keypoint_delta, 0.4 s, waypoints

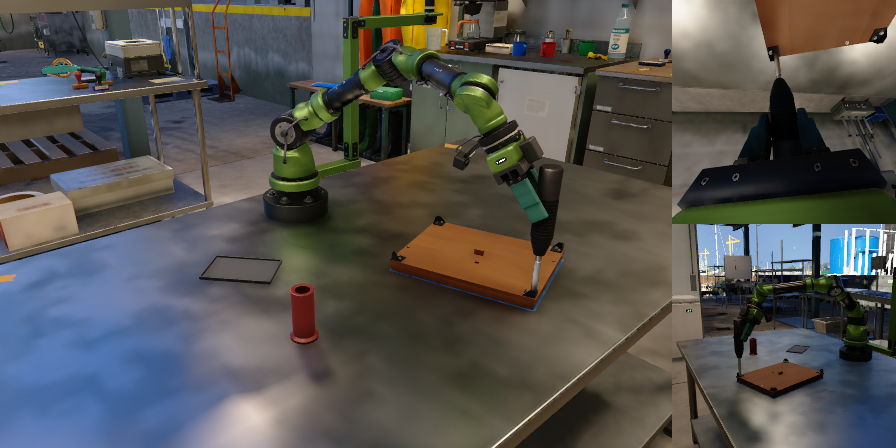R 337 345 831, 50 82 -28, 50 -1 86, 37. Camera 534, -1 40 91, 100 2 0

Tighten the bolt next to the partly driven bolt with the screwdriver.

R500492501505500508495500492
